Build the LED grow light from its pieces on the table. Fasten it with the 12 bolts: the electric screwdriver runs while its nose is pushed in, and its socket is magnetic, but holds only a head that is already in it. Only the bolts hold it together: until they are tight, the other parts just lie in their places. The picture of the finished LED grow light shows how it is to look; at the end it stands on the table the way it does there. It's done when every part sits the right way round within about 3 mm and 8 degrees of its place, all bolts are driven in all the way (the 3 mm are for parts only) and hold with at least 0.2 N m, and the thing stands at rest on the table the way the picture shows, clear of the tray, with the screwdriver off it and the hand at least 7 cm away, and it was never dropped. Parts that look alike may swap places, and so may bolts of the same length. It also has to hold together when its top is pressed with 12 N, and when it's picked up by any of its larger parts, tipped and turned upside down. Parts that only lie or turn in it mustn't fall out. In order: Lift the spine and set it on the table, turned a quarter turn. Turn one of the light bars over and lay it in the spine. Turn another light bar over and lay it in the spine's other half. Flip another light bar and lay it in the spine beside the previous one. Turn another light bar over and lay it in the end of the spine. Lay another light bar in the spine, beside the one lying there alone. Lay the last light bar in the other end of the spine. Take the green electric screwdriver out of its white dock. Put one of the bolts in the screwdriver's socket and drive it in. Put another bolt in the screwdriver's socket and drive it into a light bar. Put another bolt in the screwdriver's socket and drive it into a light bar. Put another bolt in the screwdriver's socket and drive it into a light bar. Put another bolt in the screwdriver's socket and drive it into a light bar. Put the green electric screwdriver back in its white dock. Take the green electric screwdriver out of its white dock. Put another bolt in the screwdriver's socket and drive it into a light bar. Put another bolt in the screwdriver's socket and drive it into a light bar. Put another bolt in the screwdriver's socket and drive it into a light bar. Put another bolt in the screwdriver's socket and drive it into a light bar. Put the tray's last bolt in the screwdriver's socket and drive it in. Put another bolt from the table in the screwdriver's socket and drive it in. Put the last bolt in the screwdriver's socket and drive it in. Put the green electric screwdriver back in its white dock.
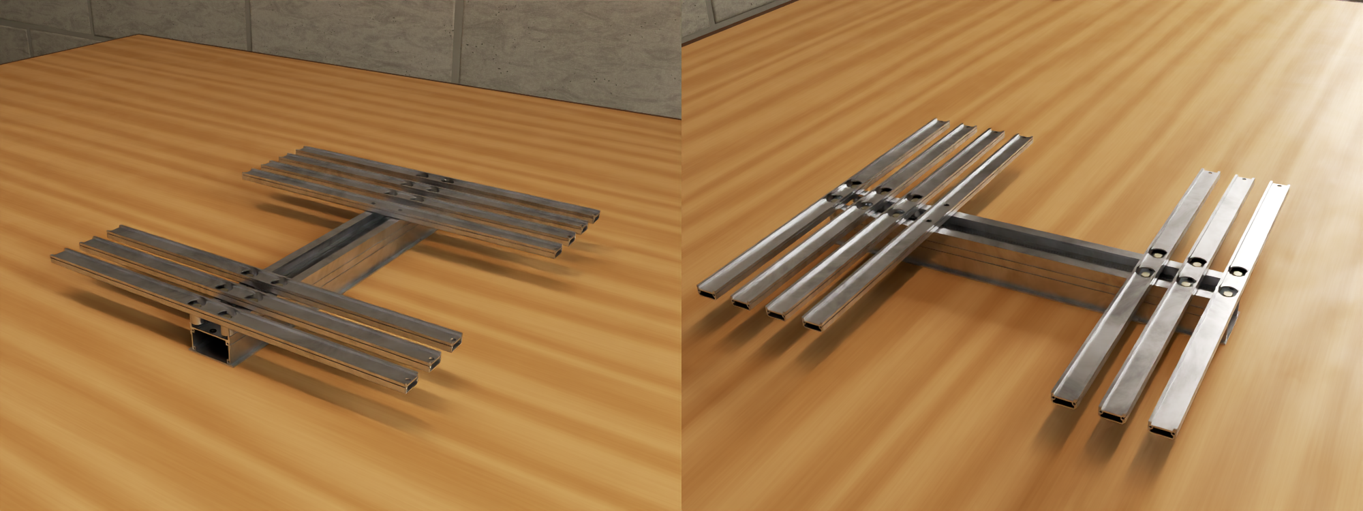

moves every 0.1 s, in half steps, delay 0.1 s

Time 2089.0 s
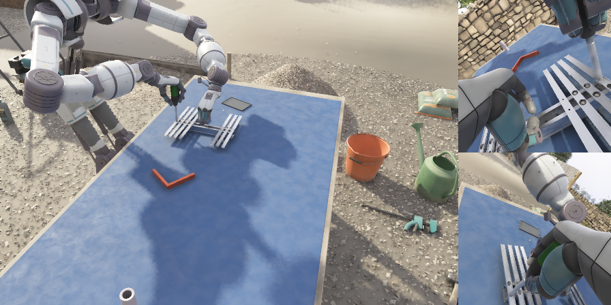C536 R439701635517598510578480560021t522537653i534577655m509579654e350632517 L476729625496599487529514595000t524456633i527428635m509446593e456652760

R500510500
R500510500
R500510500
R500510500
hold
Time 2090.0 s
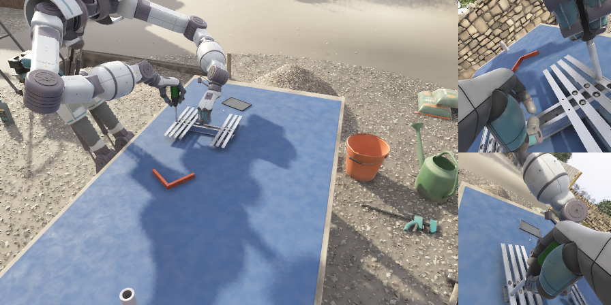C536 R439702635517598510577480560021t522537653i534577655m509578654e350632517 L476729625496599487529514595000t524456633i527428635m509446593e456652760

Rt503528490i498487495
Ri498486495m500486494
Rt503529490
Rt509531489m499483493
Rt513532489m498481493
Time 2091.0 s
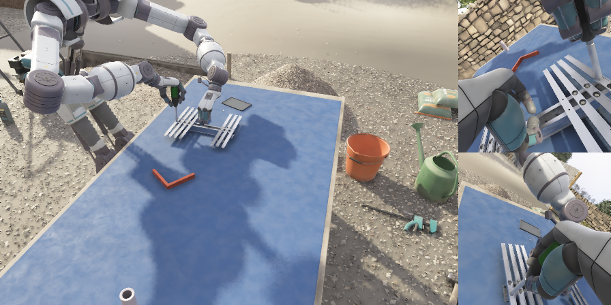C536 R439702635517598510577480560020t521537653i535576654m509579654e350632517 L476729625496599487529514595000t524456633i527428635m509446593e456652760

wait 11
Rt505532489
hold
hold
hold
hold
Rt505531489
hold
hold
hold
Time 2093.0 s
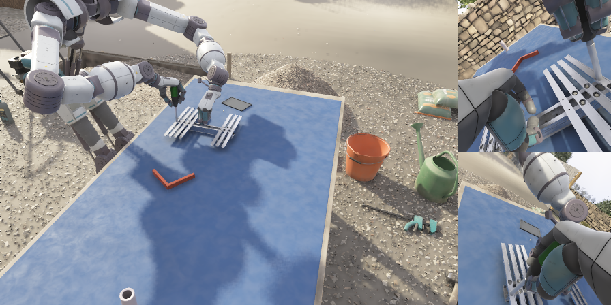C536 R439702635517598510577480560020t522537653i535576654m509579654e350632517 L476729625496599487529514595000t524456633i527428635m509446593e456652760

hold
Ri496485495
hold
hold
Rt505532489
hold
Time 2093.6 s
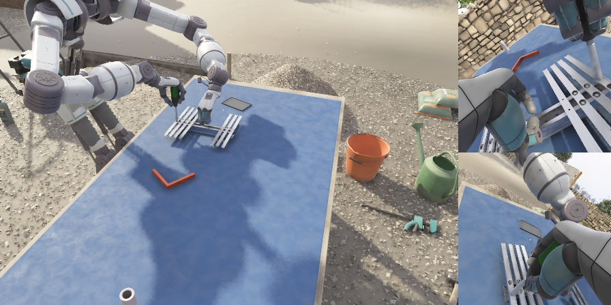C536 R439702635517598510577480560020t522537653i533577654m509578654e350632517 L476729625496599487529514595000t524456633i527428635m509446593e456652760

hold
hold
hold
hold
Rt504531489
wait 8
Rt503532489m500485494
hold
hold
Rt503531489m499485494 L500502497
R500506500i498485495 L498502493
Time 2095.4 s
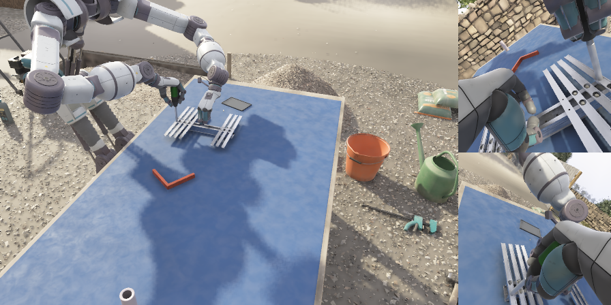C536 R439702635517598510578480560020t522537653i533577654m509579654e350632517 L476729625496599487529514595000t524456633i527428635m509446593e456652760

R500504500 L497504486
R500502500 L495506479
L494510475
R500502500 L495510476
L497510483
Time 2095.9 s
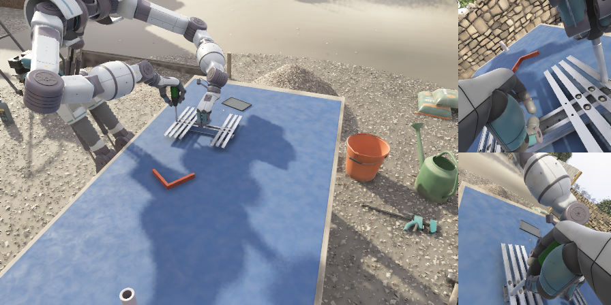C536 R439702635517598510578480560020t522537653i534576654m509579654e350632517 L475730621496599487529514595000t524456633i527428635m509446593e457654756

R500502500 L498508490
R500502500 L498510496
R500500500 L500508500
R500500500 L500508500
R500498500 L501506501
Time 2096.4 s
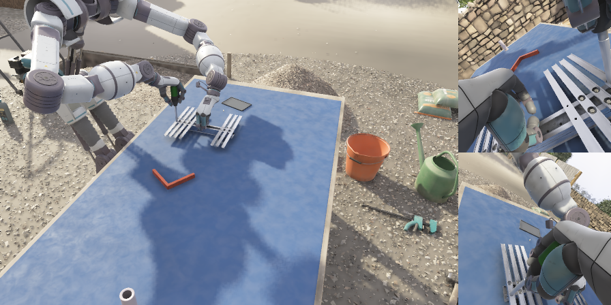C536 R439701635517598510578480560020t522537653i534576654m509579654e350632517 L475732619496599487529514595000t524455633i527428635m509446593e456655754

L500508500
R500498500t502530489
L500508500
Rm500486494 Lt500502501
R500496500i497486495 Lt500502502
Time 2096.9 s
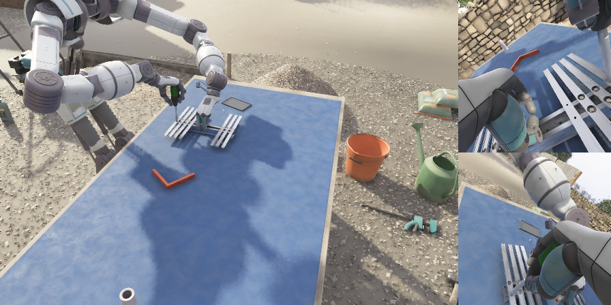C536 R439701635517598510578480560020t522537653i534576654m509579654e350632517 L475732619496599487529514595000t524455632i527428635m509446593e456655754

R500494500
R500492500
R500488500 Lt499502502
R500488500
R501484499 L499504501t499503503
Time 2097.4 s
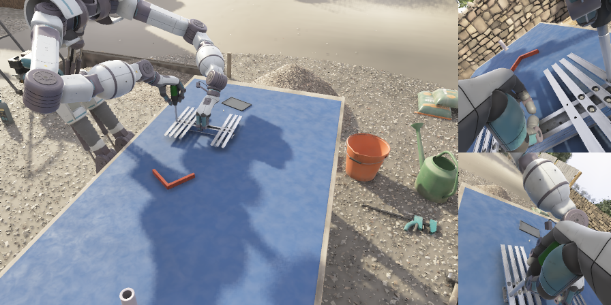C536 R439700635517598510578480560020t522537653i534576654m509579654e350631517 L475732619496599487529514595000t524455632i527428635m509446593e456655754

R501480499 L500500500
R501470499e504478496 L500494500
R500462500 L500490500e503490503
R504450496499502501500 L500488503
R511444488499506504500 L502484504t500500499
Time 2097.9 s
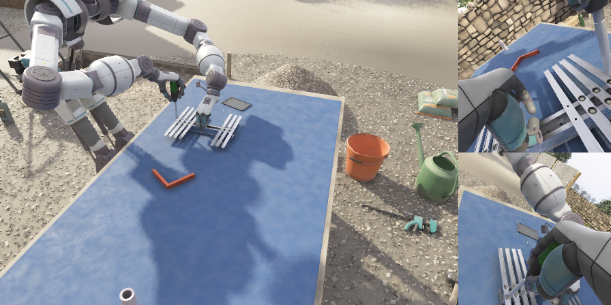C536 R440691634517598510578480560020t522537653i534576654m509579654e351626516 L475730619496599487529514595000t524457635i527428635m509446593e457653755

R519448477499514507500 L500482511t501499498
R533448465497520509500 L505472515
R544450453495528511500 L511464527500496500500t500499499
R552454445495532514500 L514466538501488501500
R556456440495534514500e521466504 L519472556501480501500e496468560
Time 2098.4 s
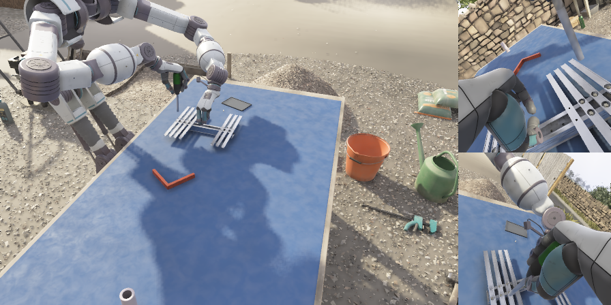C536 R448679624510599505589489544020t522537653i534576654m509579654e353618515 L477724624497599487526513596000t524456633i527428635m509446593e457649761

R557456436495532511500 L522480567503472503500
R557456433496524507500 L527488583504464501500
R557456433 L532492591504460501500
R559454429498496496500e487472493 L534496598504456501500e473466587
R560454427501484490500 L534500598506454503500
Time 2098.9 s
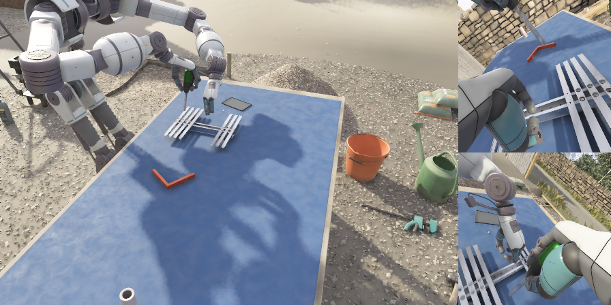C536 R461670609504600502596495529020t522537653i534576654m509579654e354611515 L483720643499599489499511599000t524456633i527428635m509446593e452641781

R560454425502474486500 L534500598506454503500
R557458428505470483500 L535500597506456503500
R549462436504472484500 L536500597506456500500
R539472449504478487500 L534500598506454500500e459486563
R524480468503486491500 L534498598507454501500
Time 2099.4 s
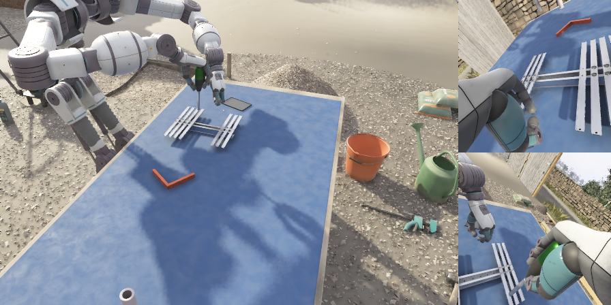C536 R475659592515599507586484549020t522537653i534576654m509579654e349610514 L492720668500600494460506592000t524456633i527428635m509446593e442637800

R515488481503492494500e497496500 L535496597506454503500
R505494491500496497500 L534500595506456503500
L531500590506458500500
L528502576506464500500
L522500559506472500500
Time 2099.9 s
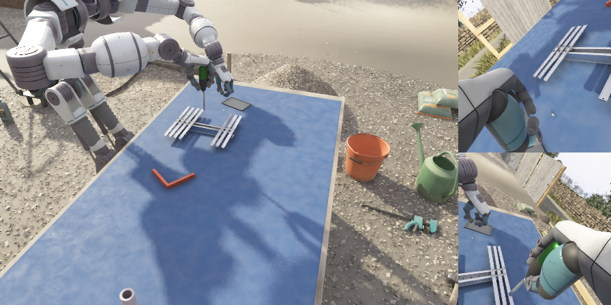C536 R478658589518598509582480554020t522537653i534576654m509579654e348609513 L501720693500600498426501568000t524456633i527428635m509446593e433635811

L514500538503482500500
L506500522503490500500
L505500510
hold
L500500500500500500500
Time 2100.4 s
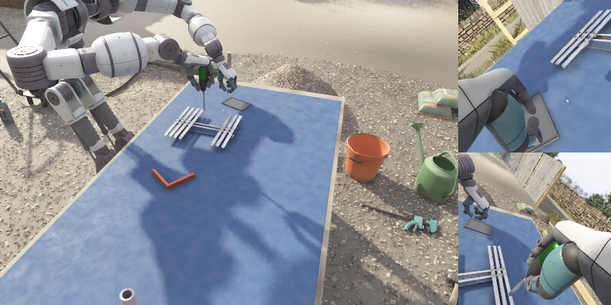C536 R478657589518598509582480554020t522537653i534576654m509579654e348609513 L504720699500600500421500561000t524456633i527428635m509446593e431634813

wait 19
Rt502530489
hold
hold
hold
hold
hold
hold
hold
hold
hold
hold
hold
hold
hold
hold
hold
hold
Rt501530489
hold
hold
hold
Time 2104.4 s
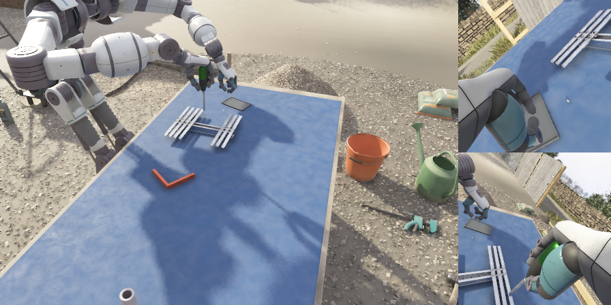C536 R478657589518598509582480554020t522537653i534576654m509579654e349609513 L504720699500600500421500561000t524456633i527428635m509446593e431634813

hold
hold
hold
hold
hold
hold
Rt502530489
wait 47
L500502497499500501500
L500506492493500504500
L497516480486500509500
L493526469476500516500e505510491
L490538455465500522500i500499500
Rt503530489 L490548444456502527500
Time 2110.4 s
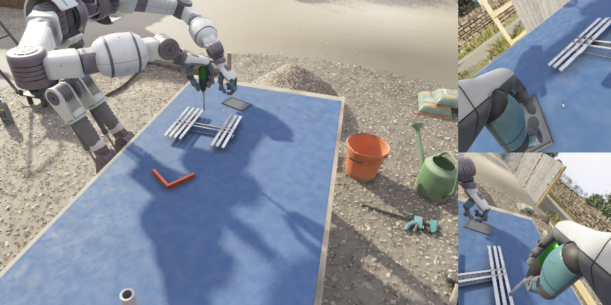C536 R478657589518598509582480554020t522537653i534576654m509579654e349609513 L502724694492599489421500561000t524456633i527428635m509446593e432637811

L488556440454502528500
L494554445456500527500e503558470
L496548455464498521500
L496540469472498515500
L497528480483500509500
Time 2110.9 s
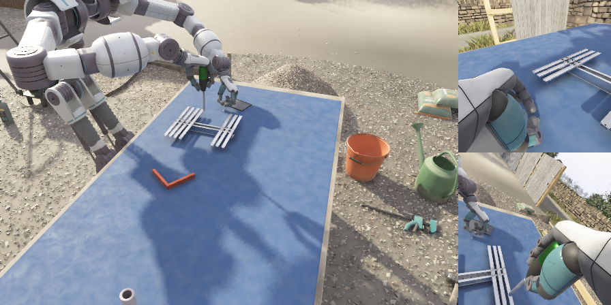C536 R478658589518598509582480554020t522537653i534576654m509579654e349609513 L499736678470584455421504561000t524456633i527427635m509446593e433650804

L495522490
L497514497
L500508500
hold
L500502500
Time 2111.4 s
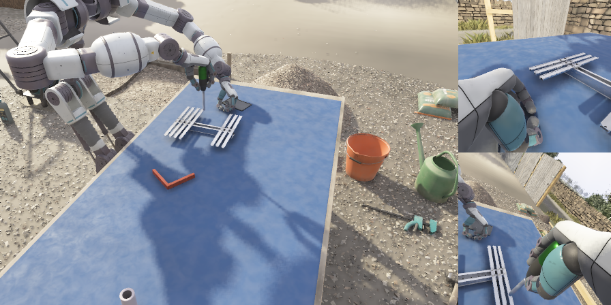C536 R478657589518598509582480554020t522537653i534576654m509579654e349609513 L499739677469582452421505561000t524456633i527427635m509446593e432654803

hold
hold
Rt502530489
Lt500501501
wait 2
Lt500499500i500501500
Lt500496500i500505500
hold
Lt500496500i501505500
Lt500497500i501504500
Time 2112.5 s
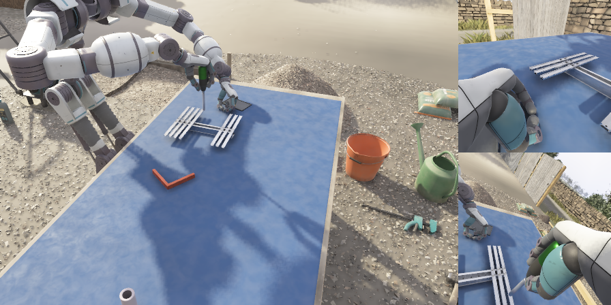C536 R478657589518598509582480554020t522537653i534576654m509579654e349609513 L499740677469582452421505561000t525453633i527431635m509446593e432654803

Lt500500499i500501499
Lt500498498i500502498m500500497
Lm500501496
Lt500497499i501503499m500500496
Lm500500496
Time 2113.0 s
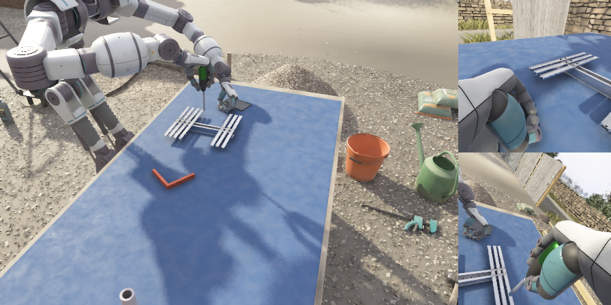C536 R478658589518598509582480554020t522537653i534576654m509579654e349609513 L499740677469582452421505561000t524452632i528433635m509446589e432654803

Lm500500496
Lm500500496
Lm500500496
Lm500500497
Lm500499497
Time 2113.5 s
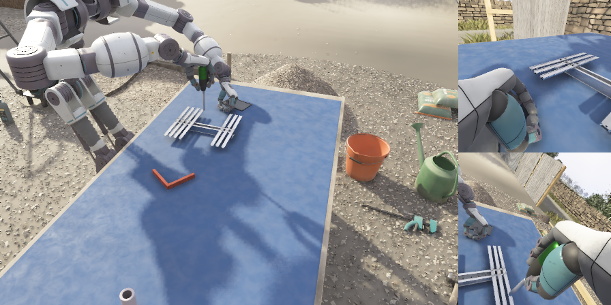C536 R478657589518598509582480554020t522537653i534576654m509579654e349609513 L499740677469582452421505561000t524452632i528433635m509446583e432654803

hold
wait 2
L500500500503500497500
L500500500507498496500
L500500500515498490500
L497498500521500484500
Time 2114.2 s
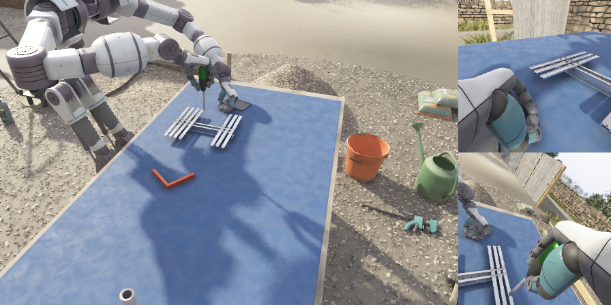C536 R478657589518598509582480554020t522537653i534576654m509579654e349609513 L499740677472585456420505560000t524452632i528433635m509445581e434650803

L497498500525500479500
L499498499528498479500t501498500
L499498499529498478500
L500498500529498478500
L500498500530498476500i500503498
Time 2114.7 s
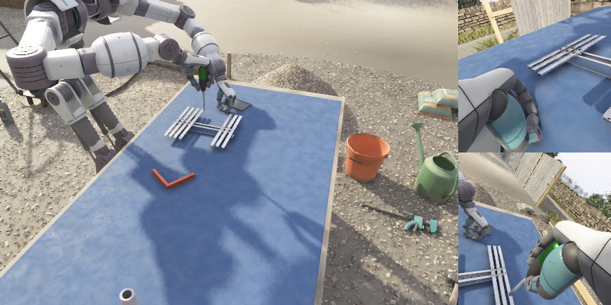C536 R478658589518598509582480554020t522537653i534576654m509579654e349609513 L499740678489597477420505560000t525452633i528433635m509445581e435649802

L500498497530498476500
L498498496530498476500
L498498496530498476500e512512478
L499498499530500476500
L498498496530500476500
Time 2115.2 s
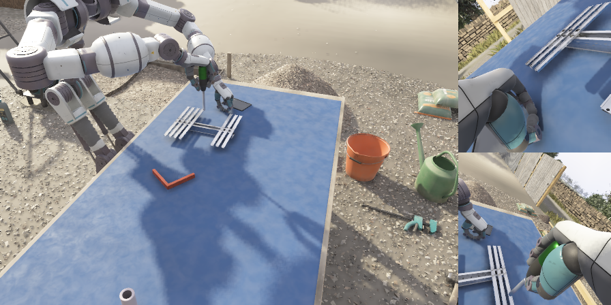C536 R478658589518598509582480554020t522537653i534576654m509579654e349609513 L500739679507600500420506560000t525452633i528433635m509445581e437653798

L497500497530498479500
L496502496530498479500
L496502496530498476500
L494502497529500478500t501497499
L496502499525500482500
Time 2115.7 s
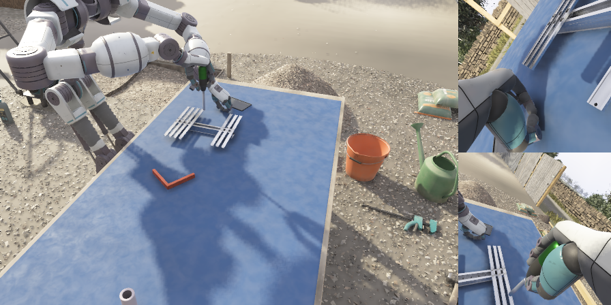C536 R478657589518598509582480554020t522537653i534576654m509579654e349609513 L501739679526594524420506560000t525452633i528433635m509445581e440658790

L499502499518500490500e513506474
L499502499511498494500
Lt499499499
hold
hold
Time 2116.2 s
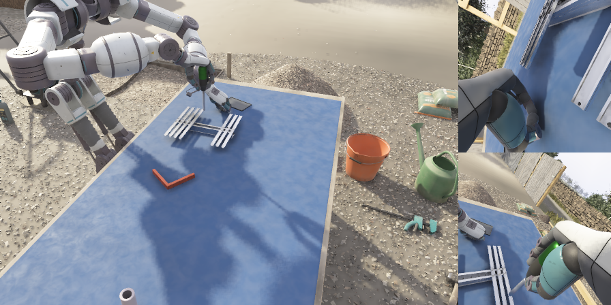C536 R478658589518598509582480554020t522537653i534576654m509579654e349609513 L501739679532588535420505560000t525450632i528435634m509445581e441659786

hold
hold
hold
hold
Li500501500m500500501
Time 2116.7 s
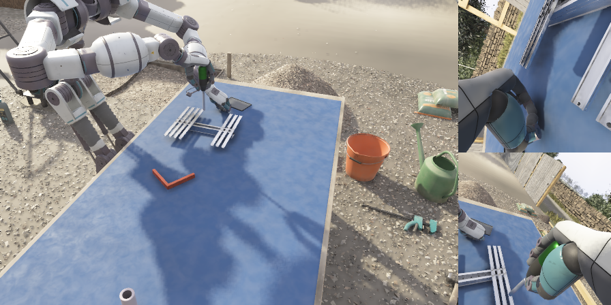C536 R478657589518598509582480554020t522537653i534576654m509579654e349609513 L501739679532588535420505560000t525450632i528435634m509445581e441659786

Lt500502500i500498501m500501505
Lt500505501i499494502m500500507
Lt500506501i499492501m500500508
Li499493501m499500507
Li499495501m499500505
Li499496501
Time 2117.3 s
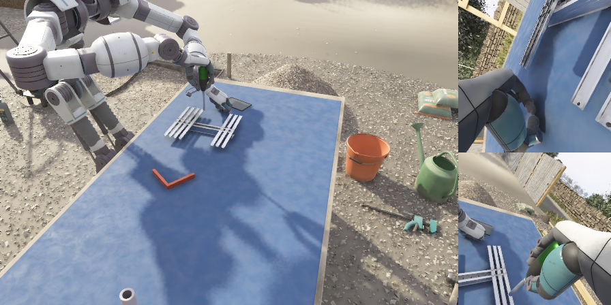C536 R478657589518598509582480554020t522537653i534576654m509579654e349609513 L501739679532588535420505560000t524456633i527428635m508446591e441659786

Lm500500501
hold
Li500499501
Lt500498500i500501500
Lt500496499i500503499m500500498
Lt501494498i501505498m500501496
Lt500502501i500501501m500500501
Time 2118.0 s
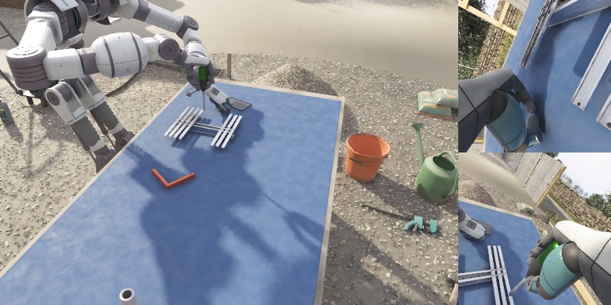C536 R478658589518598509582480554020t522537653i534576654m509579654e349609513 L501739679532588535420505560000t525453632i527428634m508446591e441659786

Lm500500502
Lt499504501
Li499498501
hold
Li500498501
hold
Li499498501
hold
Li499498501
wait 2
L501500501
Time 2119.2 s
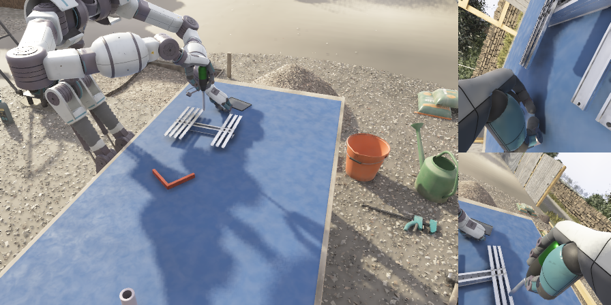C536 R478657589518598509582480554020t522537653i534576654m509579654e349609513 L501739679532588535420505560000t524456633i527427635m508446593e441659786

L501498501i499498502
L501492501496500502500
L501488501493502504500
L504484504488502510500i500500499
L506482508479502516500i500502498
L509482514470502524500
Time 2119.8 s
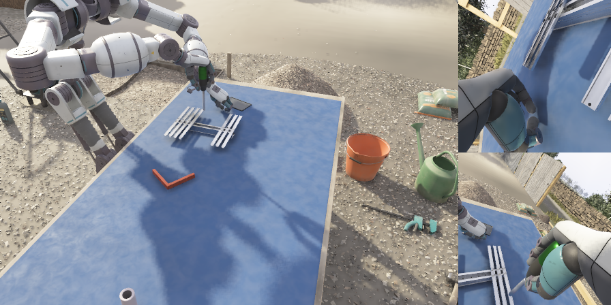C536 R478657589518598509582480554020t522537653i534576654m509579654e348609513 L501736680526593527421505561000t524457633i527426636m508446593e440656790

L509486517463502528500e479462554
L510488515463502528500
L510490512467502524500
L506494508475502518500
L504496507483500512500
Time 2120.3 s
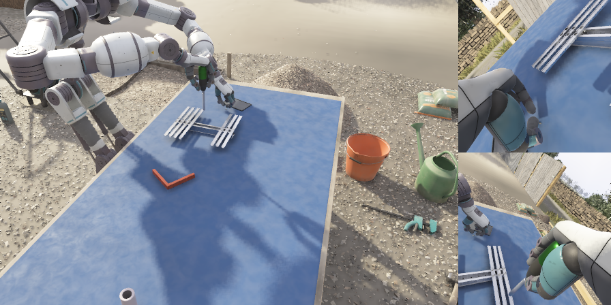C536 R478658589518598509582480554020t522537653i534576654m509579654e348609513 L502734682507600500421505560000t524457633i527427635m508446593e436649801

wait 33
Ri497485495
hold
hold
Rm499486495
hold
hold
Rt502530490
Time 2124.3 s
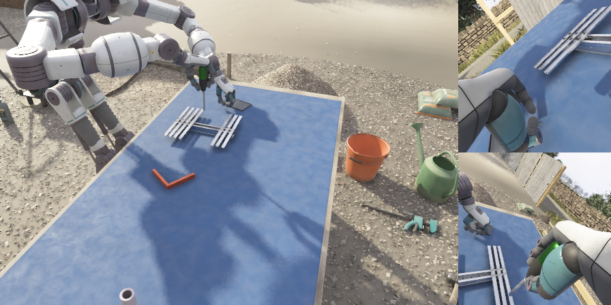C536 R478657589518598509582480554020t522537653i534576654m509579654e348609513 L502733682504600497420505560000t524457633i527427635m508446593e435649802

Ri497486495
Rt502529490
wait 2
Rt501528490
hold
Rm500487495
hold
